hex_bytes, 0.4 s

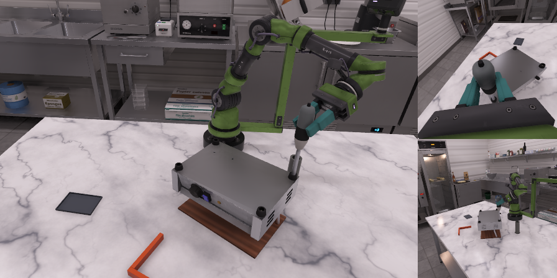R 242 345 619, -77 52 -38, -44 1 90, 36. Camera 666, 1 53 85, 100 -2 0

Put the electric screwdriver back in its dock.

800800800800800800FFB
